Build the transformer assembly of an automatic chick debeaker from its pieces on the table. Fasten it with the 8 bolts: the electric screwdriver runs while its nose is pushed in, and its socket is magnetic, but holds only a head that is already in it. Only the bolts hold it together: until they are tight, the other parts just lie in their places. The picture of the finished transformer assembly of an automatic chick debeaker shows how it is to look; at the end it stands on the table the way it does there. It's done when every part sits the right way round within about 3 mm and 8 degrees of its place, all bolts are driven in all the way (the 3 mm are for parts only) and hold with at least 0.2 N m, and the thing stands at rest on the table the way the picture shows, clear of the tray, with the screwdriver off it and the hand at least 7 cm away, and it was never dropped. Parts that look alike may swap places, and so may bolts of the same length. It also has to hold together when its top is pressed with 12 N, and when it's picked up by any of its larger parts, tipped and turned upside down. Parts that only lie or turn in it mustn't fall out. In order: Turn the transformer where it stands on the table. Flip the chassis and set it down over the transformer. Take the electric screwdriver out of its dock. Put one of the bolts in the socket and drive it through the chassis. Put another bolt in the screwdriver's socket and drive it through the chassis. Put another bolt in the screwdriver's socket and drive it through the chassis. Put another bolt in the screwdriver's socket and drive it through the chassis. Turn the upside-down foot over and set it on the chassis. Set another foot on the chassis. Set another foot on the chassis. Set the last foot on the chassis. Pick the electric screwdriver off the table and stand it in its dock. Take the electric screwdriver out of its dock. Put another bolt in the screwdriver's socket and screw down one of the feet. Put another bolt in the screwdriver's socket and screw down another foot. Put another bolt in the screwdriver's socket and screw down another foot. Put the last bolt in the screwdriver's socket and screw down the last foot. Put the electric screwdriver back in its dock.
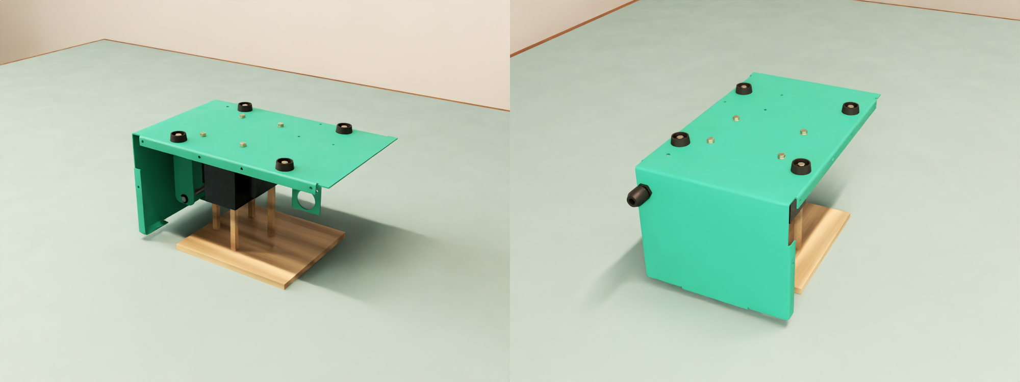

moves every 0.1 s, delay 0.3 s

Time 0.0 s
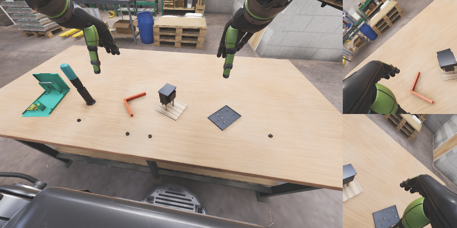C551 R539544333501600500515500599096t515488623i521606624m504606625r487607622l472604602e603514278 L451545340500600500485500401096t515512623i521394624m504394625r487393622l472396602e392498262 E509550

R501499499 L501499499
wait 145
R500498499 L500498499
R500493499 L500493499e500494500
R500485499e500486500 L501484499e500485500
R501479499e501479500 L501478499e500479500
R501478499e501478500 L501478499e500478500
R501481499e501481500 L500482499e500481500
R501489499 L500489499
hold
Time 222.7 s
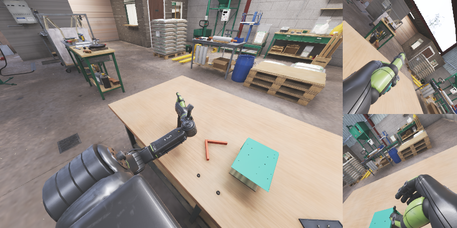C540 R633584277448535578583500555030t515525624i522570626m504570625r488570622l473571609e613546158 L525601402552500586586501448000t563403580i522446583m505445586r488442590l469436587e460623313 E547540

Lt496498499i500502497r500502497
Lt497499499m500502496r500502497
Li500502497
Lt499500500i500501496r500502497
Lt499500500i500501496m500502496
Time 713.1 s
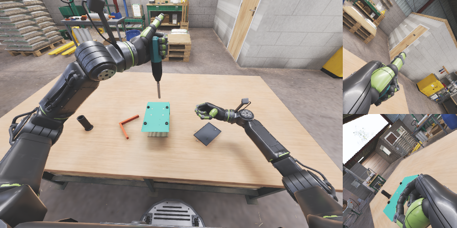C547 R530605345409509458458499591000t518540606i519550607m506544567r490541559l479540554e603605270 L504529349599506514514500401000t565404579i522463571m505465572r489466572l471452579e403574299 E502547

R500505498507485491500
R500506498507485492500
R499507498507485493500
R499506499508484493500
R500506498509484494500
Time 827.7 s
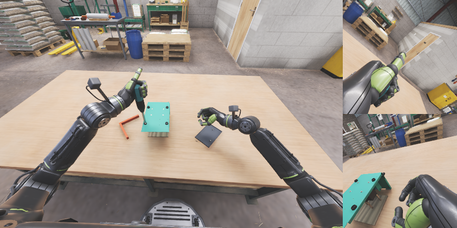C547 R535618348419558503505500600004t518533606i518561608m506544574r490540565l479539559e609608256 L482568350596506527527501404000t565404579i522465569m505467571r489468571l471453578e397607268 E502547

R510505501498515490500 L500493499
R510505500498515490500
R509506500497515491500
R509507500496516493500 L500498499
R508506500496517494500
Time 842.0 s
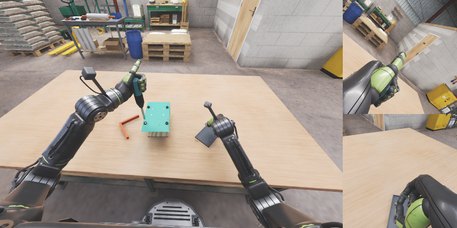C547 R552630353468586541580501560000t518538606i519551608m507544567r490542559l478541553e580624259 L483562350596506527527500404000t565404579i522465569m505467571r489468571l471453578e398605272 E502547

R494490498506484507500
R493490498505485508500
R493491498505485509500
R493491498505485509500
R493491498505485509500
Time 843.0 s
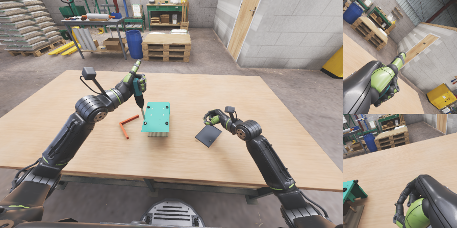C547 R543620351426563525533501595000t518538606i519551608m507544567r490542559l478541553e598618250 L483562350596506527527500404000t565404579i522465569m505467571r489468571l471453578e398605272 E502547

R491493498502489515500 L516484499
R492493498502490515500 L523478499
R492493497502491516500 L530472499e527493533
R492493497502492516500t501503499 L534468499
R492495497502494517500 L535467499
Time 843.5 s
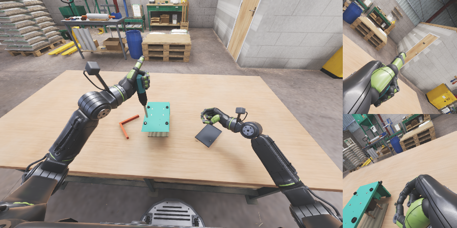C547 R537616350409541509511501599000t518538606i520551608m507544567r490542559l478541553e603614251 L488557350596506527527500404000t565404579i522465569m505467571r489468571l471453578e402605276 E502547

R492495498501495518500 L536467499
R493496497501496518500 L537469498500501501500e536480532
R493496497500497518500 L538472498500503501500
R493497497500498518500 L540477497499505501500
R493496498500498518500 L542481496499506501500e526478519
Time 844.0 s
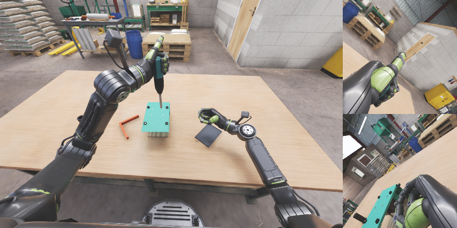C547 R533612349400510499499500600000t518539606i520551608m507544567r490542559l478541553e595620251 L507541350596506527527500404000t565404579i522465569m505467571r489468571l471453578e420599295 E502547

R492496498500497518500 L544486495500508500500e513471518
R492496498500497518500 L544488496500509500500e505464517
R492497498500497516500 L539491497500508501500e505467514
R493497498501498513500 L532491496500507501500e511477509
R495498498501499510500 L523494497500505501500
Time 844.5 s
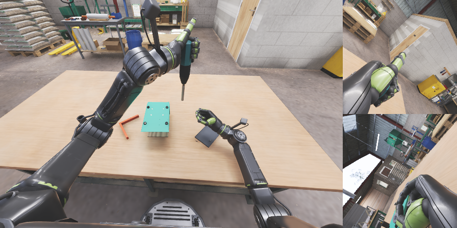C547 R529609348403476494494499600000t518539606i520551608m507544567r490542559l478541553e580626251 L530531349599506515515500401000t565404579i522465569m505467571r489468571l471453578e435586307 E502547

R497498498500499506500 L515495497500503501500
R498499498500499503500 L507497498
R498498499 L501498498500501500500
L498498499e497498501
hold
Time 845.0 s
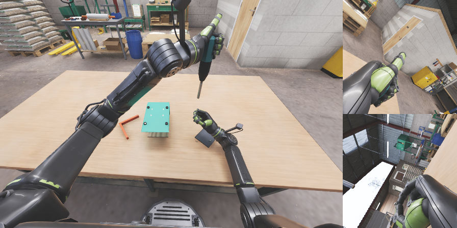C547 R527608347410457491492497600000t518539606i520551608m507544567r490542559l478541553e570629252 L545529347600507505505500400000t565404579i522465569m505467571r489468571l471453578e442577311 E502547

hold
hold
hold
Ri500498499
hold
hold
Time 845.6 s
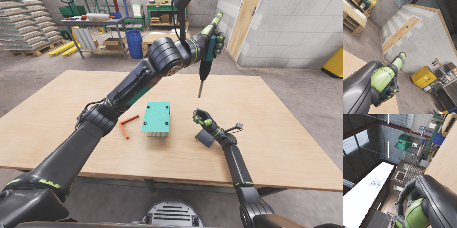C547 R527608347410457491491496600000t518539606i520551608m507544567r490542559l478541553e570629252 L545528348600506505505500400000t565404579i522465569m505467571r489468571l471453578e442576311 E502547

hold
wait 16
L499499498
R500499499500501500500 L499502499
R500499499500502500500e505500497 L499506499500499501500
R499499499500504499500 L499513499
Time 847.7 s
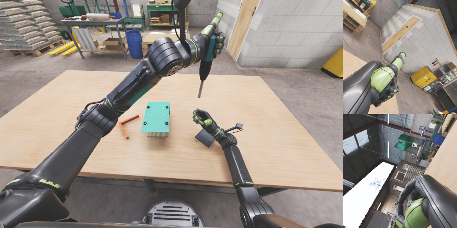C547 R527608347410457491491496600000t518539606i519551608m507544567r490542559l478541553e570629252 L545528348600506505505500400000t565404579i522465569m505467571r489468571l471453578e442576311 E502547

R500499498500506499500e504501492 L499520498501499501500
R500499498500506500500 L499525499501498501500
R500499499499506500500 L499528499e496520492
R499499499500505499500 L500527499500499501500
R499499499500503499500 L499524499
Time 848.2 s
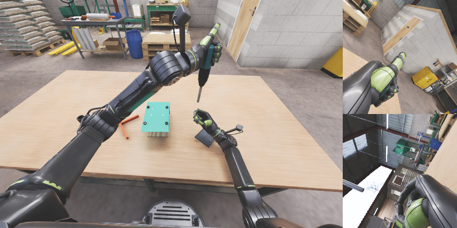C547 R527608347410457497498497600000t518539606i519551608m507544567r490542559l478541553e572629249 L545536348600506506506500400000t565404579i522465569m505467571r489468571l471453578e441581310 E502547

L499517498500499501500e497511494
L500512498
L500506498
L499502498
L499500499
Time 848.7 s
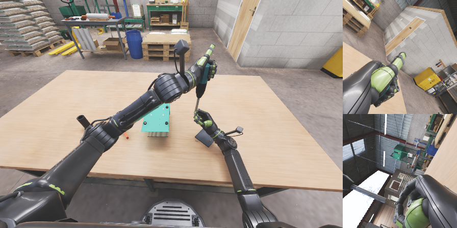C547 R527608348409458503504497600000t518539606i519551608m507544567r490542559l478541553e571630247 L545549348599507509509501400000t565404579i522465569m505467571r489468571l471453578e440591305 E502547

L499499499
hold
R499498499
R499499499
hold
hold
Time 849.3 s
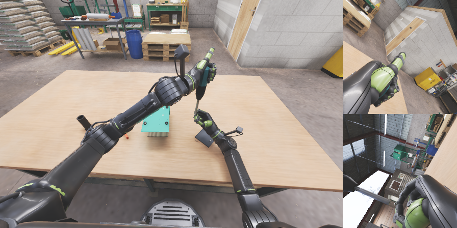C547 R527608348409458503504497600000t518539606i519551608m507544567r490542559l478541553e571630247 L545551348599507509509500400000t565404579i522465569m505467571r489468571l471453578e439593304 E502547

L499498499501500501500
hold
hold
hold
hold
L499498498
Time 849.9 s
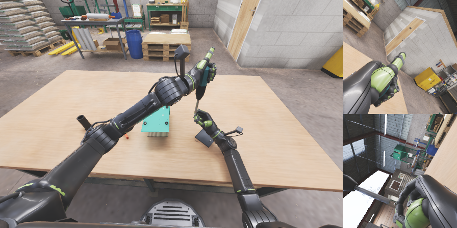C547 R527608348409458503504497600000t518539606i519551608m507544567r490542559l478541553e571630247 L545551348599507509509501400000t565404579i522465569m505467571r489468571l471453578e439593304 E502547

hold
hold
L499499499
L500500500
R499498498
L500500500
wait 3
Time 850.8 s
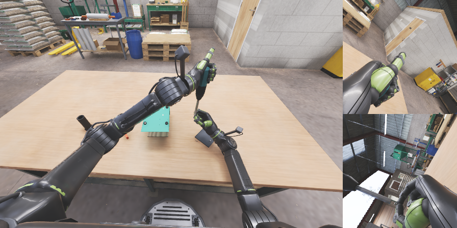C547 R527608347409458503504497600000t518539606i519551608m507544567r490542559l478541553e571630247 L545552348599507509509501400000t565404579i522465569m505467571r489468571l471453578e439593304 E502547

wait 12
L499498498
L499497497
hold
L499497498
hold
hold
hold
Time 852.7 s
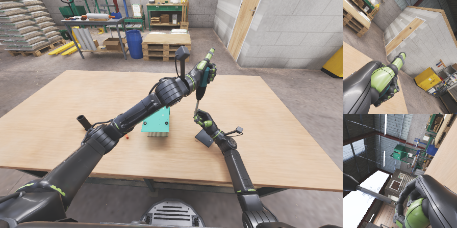C547 R527608347409458503504497600000t518539606i519551608m507544567r490542559l478541553e571630246 L545552348599507509509501400000t565404579i522465569m505467571r489468571l471453578e440593304 E502547

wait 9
Rt501503498
L499499498
L498501498
L498502499
L498502499
Rt500503498 L498502499
L499501498
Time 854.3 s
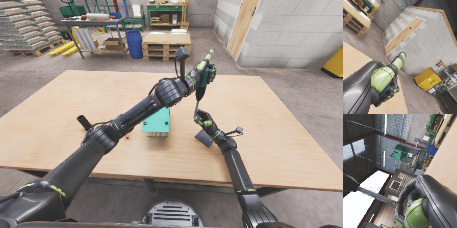C547 R527608347409458503504497600000t518539606i519551608m507544567r490542559l478541553e571630246 L545552348599507509509501400000t565404579i522465569m505467571r489468571l471453578e439593304 E502547

L499500498
Le498498501
L500500499
hold
R500498499500500498500 L501500499
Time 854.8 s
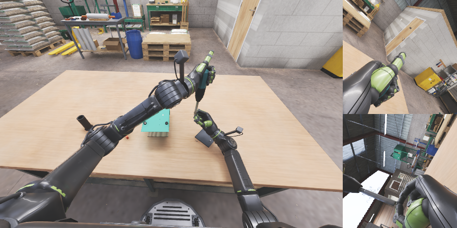C547 R527608347409458503504497600000t518539606i519551608m507544567r490542559l478541553e571630246 L545554348599507509509501400000t565404579i522465569m505467571r489468571l471453578e439595303 E502547

R500498499500501494500
R501498499500500490500 L500499498
R501498499500500488500 L499500498l500501498
R501498499500500488500
R500498499500500489500 L498499499
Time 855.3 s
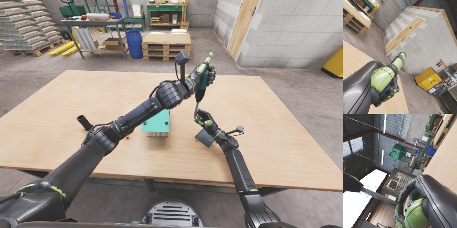C547 R527608347407464503505497600000t518539606i519551608m507544567r490542559l478541553e573630246 L546555348599507509509501400000t565404579i522465569m505467571r489468570l471453578e439595303 E502547

R500497499500500492500
hold
hold
L499497499
L499495499
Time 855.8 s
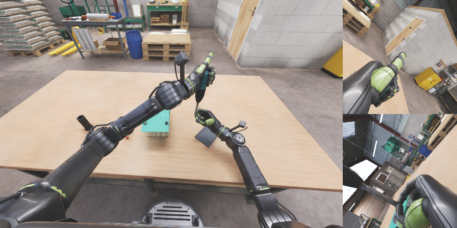C547 R528608347402481503504497600000t518539606i519551608m507544567r490542559l478541553e582627247 L545555348599507509509501400000t565404579i522465569m505467571r489468570l471454578e439595303 E502547

L499492499
L499490498
L499488498e499491505
L499488498
R499500499t499502500i500498499 L498489499
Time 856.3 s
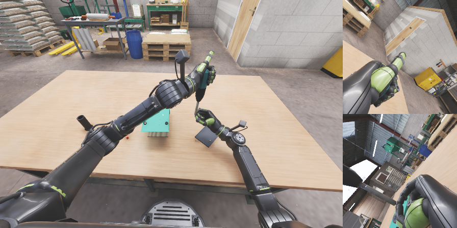C547 R528608347402481503504497600000t518539606i519551608m507544567r490542559l478541553e583627247 L545553348599507509509501400000t565404579i522465569m505467571r489468570l471454578e439594303 E502547

L498491499
Rt500502499
hold
hold
hold
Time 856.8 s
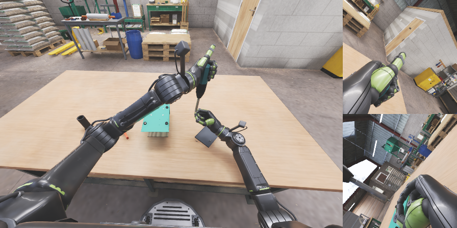C547 R528609347402481503504497600000t517540606i519551608m507544567r490542559l478541553e582627247 L545549348599507509509501400000t565404579i522465568m505467571r489468570l471454578e440591305 E502547

Rt500502499 L499498498
hold
hold
hold
hold
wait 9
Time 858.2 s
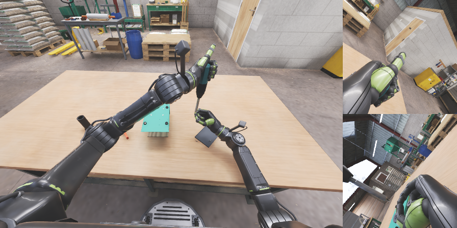C547 R528608347402481503504497600000t517540606i519551608m507544567r490542559l478541553e582627247 L545549348599507509509501400000t565404579i522465568m505467571r489468570l471454578e440591305 E502547

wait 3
L495500499500499501500
L489502500500498501500
L480506500500497501500e484505495
L472509500500496501500
R499499499500500498500 L465512501500495500500e471511488
R499500499500499496500 L460514501500494500500
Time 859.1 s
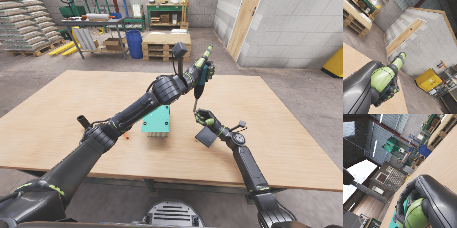C547 R528609347402481503504497600000t517540606i519551608m507544567r490542559l478541553e582627247 L542550348599507511511501401000t565404579i522465568m505467571r489468570l471454578e438592305 E502547

R500500500500498493500 L457516502500494501500
R500501500500498490500 L458516502500494501500e465510480
R500502499500497487500 L463515501500495501500
R500502499500496484500 L470513501500496501500
R500503499499495483500 L480511500500497500500e484505487
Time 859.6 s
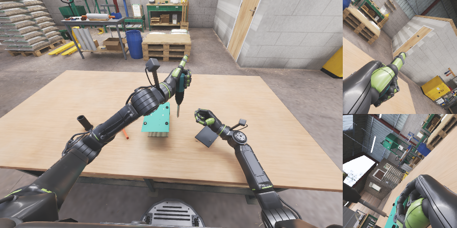C547 R528609348401489501502497600000t517540606i519551608m507544567r490542559l478541553e585625248 L522559350597507521521501402000t565404579i522465568m505467571r489468570l471454578e424599297 E502547

R500503499499496483500 L488509499500498500500
R500503499500496484500 L495507499500499501500
R500502499500497486500 L498505499
R500501500500498490500 L499504499
R500500499500498494500 L499502499
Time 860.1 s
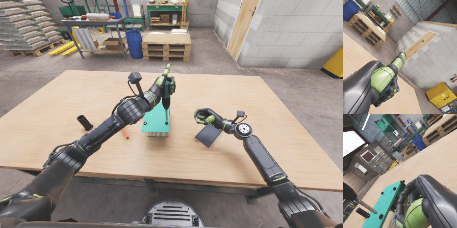C547 R528612347402518494494498600000t517540606i519551608m507544567r490542559l478541553e598617254 L510565350596507527527501404000t565404579i522465568m505467571r489468570l471454578e412603288 E502547

R500499499500499497500
hold
R499499499
hold
hold
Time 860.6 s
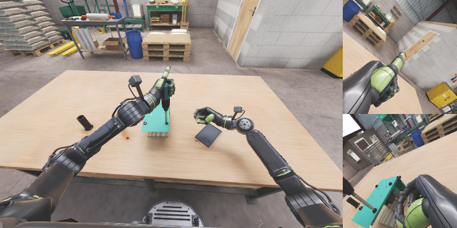C547 R528614347405531491490500600000t517540606i519551608m507544567r490542559l478541553e603612257 L510568351596507527527501404000t565404579i522465568m505467571r489468570l471454578e412604286 E502547

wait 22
L500499499
L500499498
L500500498
L501499498
L501499498
hold
hold
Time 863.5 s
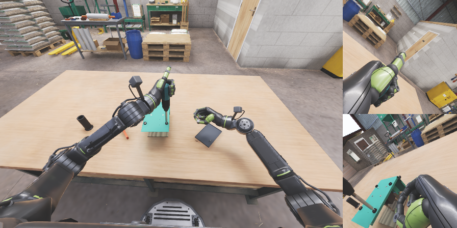C547 R528614347405531491490500600000t517540606i519551608m507544567r490542559l478541553e602612257 L510568350596507527527501404000t565404579i522465568m505467571r489468570l471454578e412604286 E502547

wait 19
L498499498
L498500498
L499501498
hold
L499500499
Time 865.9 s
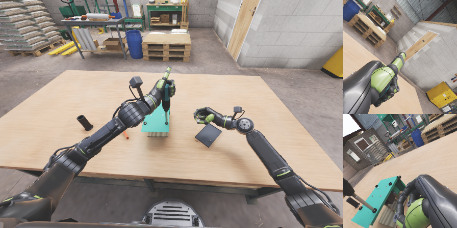C547 R528614347405531491490500600000t517540606i519551608m507544567r490542559l478541553e602612257 L510568350596507527527501404000t565404579i522465568m505467571r489468570l471454578e412605286 E502547

L499500499
L499500499
L499500498
L499501498
hold
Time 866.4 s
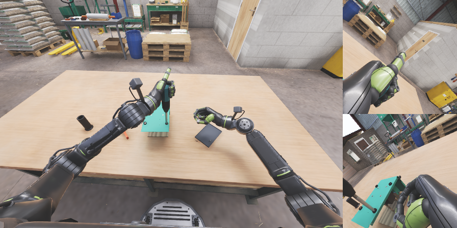C547 R528614347405531491490500600000t517540606i519551608m507544567r490542559l478541553e602612257 L510569350596507527527501404000t565404579i522465568m505467571r489468570l471454578e412605285 E502547

hold
hold
hold
hold
hold
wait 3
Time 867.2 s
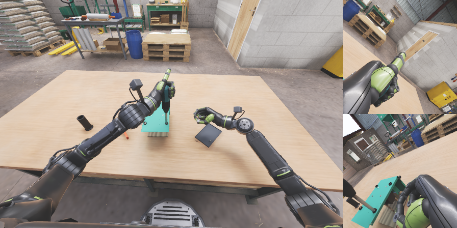C547 R528614347405531491490500600000t517540606i519551608m507544567r490542559l478541553e602612257 L510570350596507527527501404000t565404579i522465568m505467571r489468570l471454578e411605285 E502547

hold
hold
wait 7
L499502499
L499504499
L499506499
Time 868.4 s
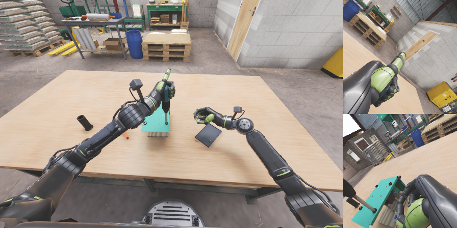C547 R528614347405531491490500600000t517540606i519551608m507544567r490542559l478541553e602612257 L510570350596507527527501404000t565404579i522465568m505467571r489468570l471454578e411605285 E502547

L500506500
hold
L499503500
Lr499498494
hold
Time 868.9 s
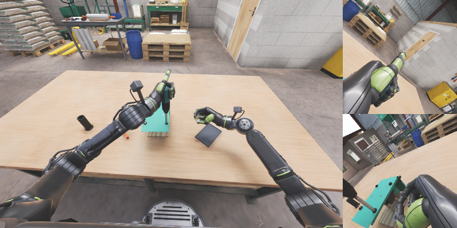C547 R528614348405531491490500600000t517540606i519551608m507544567r490542559l478541553e602612258 L510571350596508527527502404000t565404579i522465568m506467571r489468570l472454578e411606284 E502547

hold
Lm500497492
hold
hold
Li500497494
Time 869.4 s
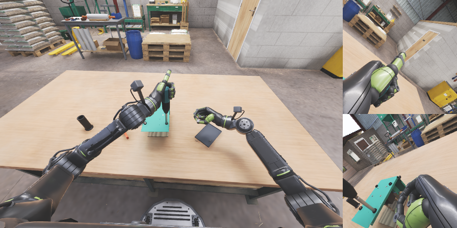C547 R528614348405531491490500600000t517540606i519551608m507544567r490542559l478541553e602612258 L510571350596508527527501404000t565404579i522465568m506467571r489468570l472454578e411606285 E502547

hold
Lr500498494e528531481
hold
hold
hold
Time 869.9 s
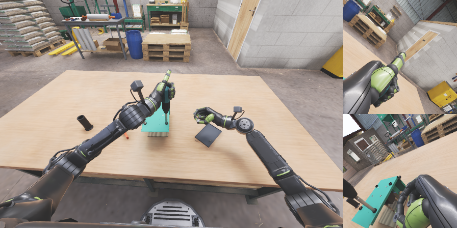C547 R528614348405531491490500600000t517540606i519551608m507544567r490542559l478541553e602612258 L510571350596508527527501404000t565404579i522466568m505467570r489468570l472454578e411606285 E502547

hold
L499503499
L499503499
hold
hold
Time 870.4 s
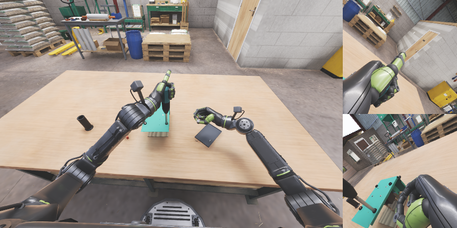C547 R528614348405531491490500600000t517540606i519551608m507544567r490542559l478541553e602613258 L510571350596508527527501404000t565404579i522466568m505467570r489468570l472454578e419613280 E502547

L499503499
hold
L499503499
hold
L499503500
